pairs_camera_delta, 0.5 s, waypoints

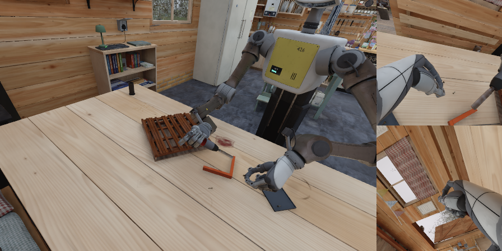R 37 11 565, 17 -27 -95, -68 66 -31, 0, tips 25 83 120, 25 84 100, 6 43 75, -12 36 69. L 204 182 599, -68 30 66, 41 -60 69, 0, tips 19 -45 123, 20 -57 123, 7 -48 69, -11 -46 61. Base. Camera 605, 9 -82 -57

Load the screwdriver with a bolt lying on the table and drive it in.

R: position x=+3 y=+2 z=+1 rotation rx=+0.1 ry=+0.0 rz=-0.1 grip=+1 thumb thumb_x=+3 thumb_y=+14 thumb_z=-11 index index_x=+0 index_y=-6 index_z=-1 middle middle_x=+0 middle_y=+2 middle_z=-3 ring ring_x=-1 ring_y=+3 ring_z=-3 | L: position x=+1 y=-2 z=-2 thumb thumb_x=+2 thumb_y=-4 thumb_z=-1 index index_x=+0 index_y=+5 index_z=-3 middle middle_x=+0 middle_y=+1 middle_z=+0 ring ring_x=+0 ring_y=+0 ring_z=+0 | base forward=+0 left=+0 turn_left=+0.0
